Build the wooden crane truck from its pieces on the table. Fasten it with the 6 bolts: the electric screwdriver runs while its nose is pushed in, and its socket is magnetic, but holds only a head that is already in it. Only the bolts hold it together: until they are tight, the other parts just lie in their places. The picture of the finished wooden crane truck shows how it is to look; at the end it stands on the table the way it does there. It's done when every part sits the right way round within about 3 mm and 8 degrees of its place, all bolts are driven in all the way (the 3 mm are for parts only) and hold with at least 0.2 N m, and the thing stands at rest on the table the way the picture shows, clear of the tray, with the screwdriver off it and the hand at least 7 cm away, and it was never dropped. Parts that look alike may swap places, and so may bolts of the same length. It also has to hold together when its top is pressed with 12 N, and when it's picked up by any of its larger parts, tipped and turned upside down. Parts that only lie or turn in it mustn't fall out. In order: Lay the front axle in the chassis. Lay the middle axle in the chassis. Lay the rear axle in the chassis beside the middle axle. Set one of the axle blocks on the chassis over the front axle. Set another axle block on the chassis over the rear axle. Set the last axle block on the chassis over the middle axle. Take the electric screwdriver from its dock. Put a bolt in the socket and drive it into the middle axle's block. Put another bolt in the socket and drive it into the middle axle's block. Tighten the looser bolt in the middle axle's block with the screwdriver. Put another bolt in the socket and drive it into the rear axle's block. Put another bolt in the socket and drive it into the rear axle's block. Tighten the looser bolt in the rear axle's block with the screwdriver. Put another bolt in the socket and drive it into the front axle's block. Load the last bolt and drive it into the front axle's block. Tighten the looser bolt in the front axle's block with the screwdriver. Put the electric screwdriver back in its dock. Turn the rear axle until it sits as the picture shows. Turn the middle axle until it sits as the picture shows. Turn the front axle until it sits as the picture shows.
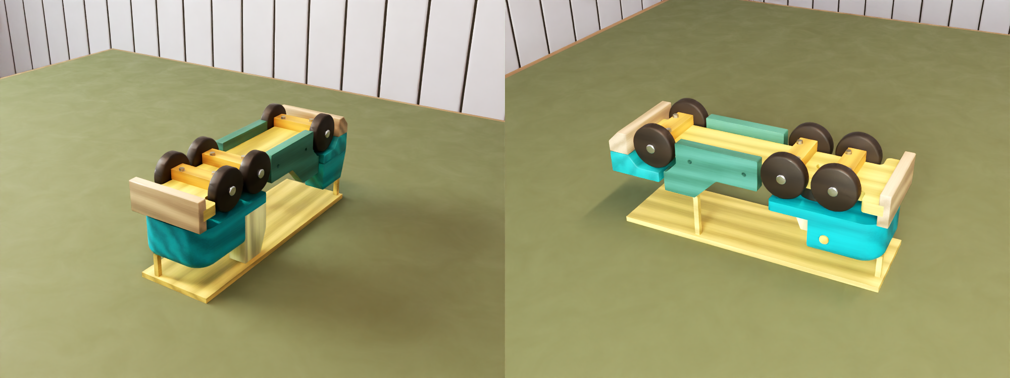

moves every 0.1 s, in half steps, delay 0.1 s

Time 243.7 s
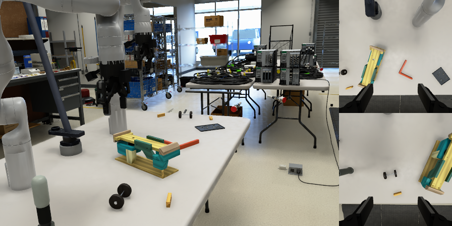C513 R454554481502600502542497591085e379465460 L470532593501600501538499592085e429450659

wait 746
R500504500 L501502502
R500518500500498500500 L507508515
R500540500500496500460 L515516533500496500500
R501564502500494500460 L525526555500488500500
R501584502500490500460 L531536574500482500460
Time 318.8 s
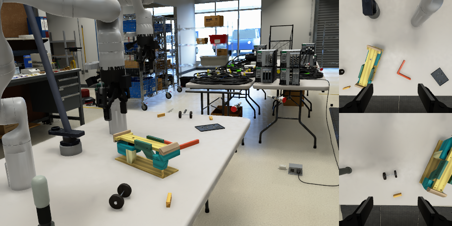C513 R454562481502600502539498592084e381467458 L473535599501600501534499594085e426450661

R500598500500486500500 L538540586500474500460
R501604497499484498467 L539542590500466500460
R502604499499484498500 L540542594500462500460
R500604500499486498500 L538542595500462500473
R501598502501488497500 L538540595499462498500
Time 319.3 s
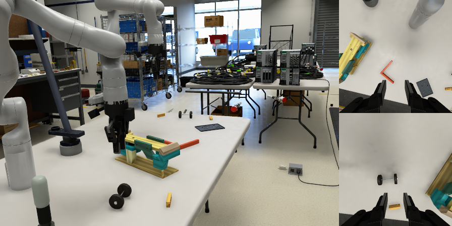C513 R454589480501600502527498596032e391476449 L483547623500600501505499600032e420450664

R501588502501490497500 L538540593499462498500
R502566499499494498500 L538540593502462499500
R500544500 L540540592502464499500
R500520500 L540542594502464499500
L540542594500462500500
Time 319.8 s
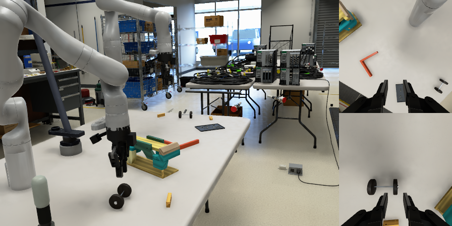C513 R454605480502600502522497597032e398482446 L493557645500600501474499597032e421450664

R502500499500500500500 L538544593500462500500
R500500500 L540542592501462497500
L540542592502462499500
L540542592502464499500
L541542592502464499500
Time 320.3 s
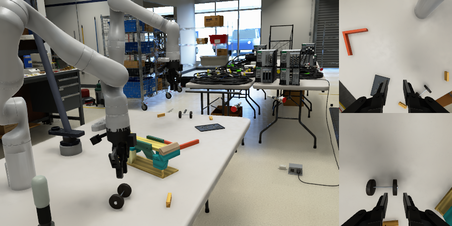C513 R454605481502600502522497597032e399482446 L504569672499600501440499580032e437451663

L541542592501462497500
L540544594499462498500
L538544595500462500500
L540544592500462500500
L541544590502464499500
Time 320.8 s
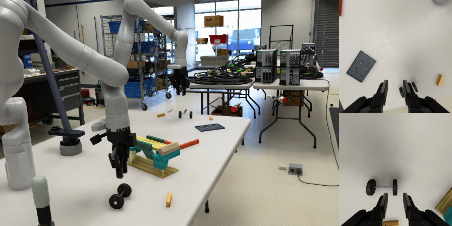C513 R454605480502600502522497597032e399482446 L515581696498600500416498554032e459456668

L540546592501464497500
L540550588501464497500
L538552588500466500500
L538554580500472500500
L527552569501480497500
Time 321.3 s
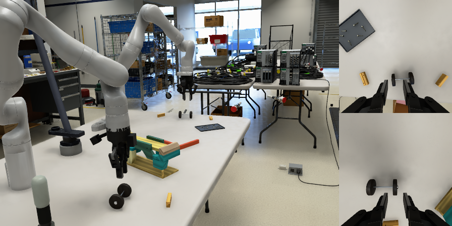C513 R454605480502600502522497597032e399482446 L526595720498600500403498525032e479467680

L520550546501490497500
L512544523e531526517
L506536504
L500520500
hold
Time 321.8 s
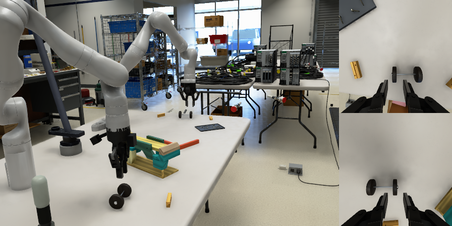C513 R454605481502600502522497597032e399482446 L528605726499600501402498521032e486474685

hold
L501498497
hold
hold
hold
hold
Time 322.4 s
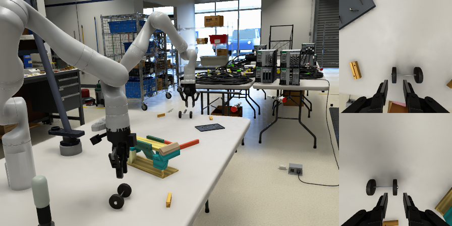C513 R454605480502600502522497597032e399482446 L529605726499600501402499521032e486474685

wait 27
R502510499
R503524497
R503536497
R502542499
R501538502
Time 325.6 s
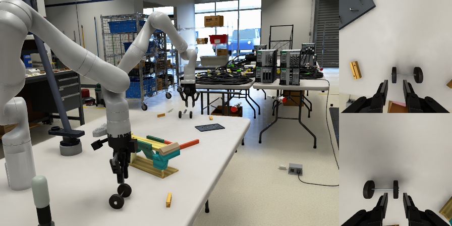C513 R455612480502600502522497597032e402486444 L529605726499600501402499521032e486474685

R500532500
R499518498
hold
hold
R500498500500500500467
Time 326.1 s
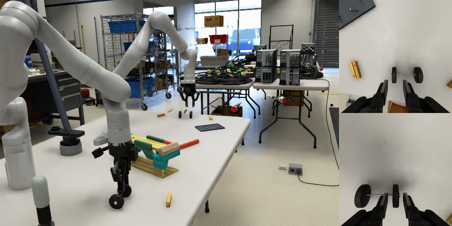C513 R455616480502600502522497597032e405488444 L529605726499600501402499521032e486474685

hold
R502500499
hold
hold
hold
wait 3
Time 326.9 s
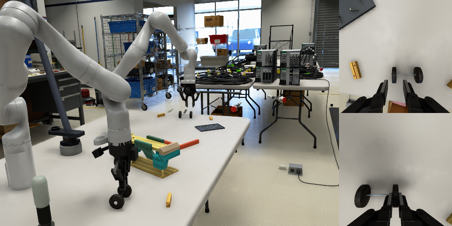C513 R455616480502600502522497597011e405488444 L529605726499600501402499521032e486474685

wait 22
R500492500
R500476500
R503452503500502500500
R505434509500504500500e475472513
R514422523500508500500
R526420540500516500500
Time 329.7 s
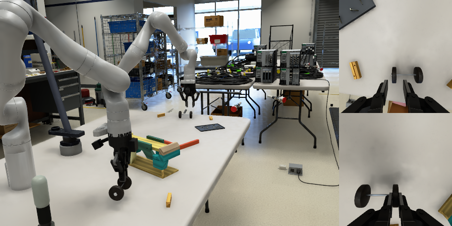C513 R456605481502600502524497597011e399482447 L529605726499600501402499521032e486474685

R538420555501520502500
R545428565499522503500
R549436570500522500500
R553442575500522500500
R555448576500524500500
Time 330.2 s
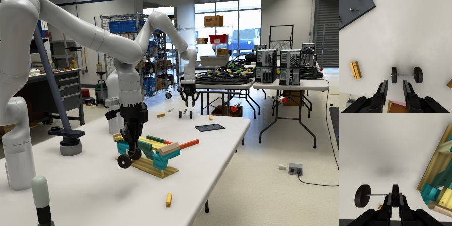C513 R466586497502600502542497591011e406475461 L529605726499600501402499521032e486474685

R557456582500524500500
R558464584500522500500
R559470586500522500500
R559482586500522500500
R559496588500522500500
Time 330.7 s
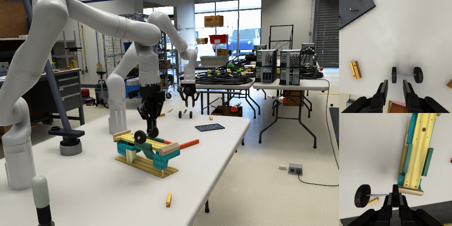C513 R482575520502600502561497579011e421477478 L529605726499600501402499521032e486474685

R551518576498520501500e562534557
R538542555499514498500
R524554532
R513550513501502497500
R503532503
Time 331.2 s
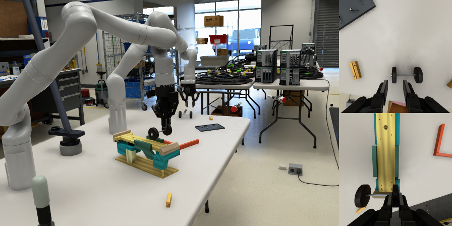C513 R492583535502600501570498571011e434485488 L529605726499600501402499521032e486474685

R497516499
hold
hold
hold
hold
